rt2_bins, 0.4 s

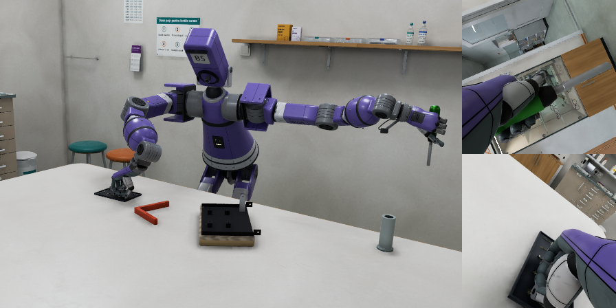R 603 -166 758, 0 -5 -100, -15 -99 5, 0, tips 18 41 105, 19 54 107, 7 45 63, -10 43 56. L 277 920 1071, -62 74 -27, -77 -64 3, 0, tips 63 -97 78, 21 -37 80, 5 -32 71, -10 -30 68. Base. Camera 2004 725 1324, -92 -31 -23, -33 94 4

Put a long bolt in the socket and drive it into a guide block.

0 128 127 135 128 128 128 255 128 128 128 127 129 128 128 127 130 128 127 130 128 128 128 128 128 128 255 128 128 128 128 128 128 128 128 128 128 128 128 128 128 128
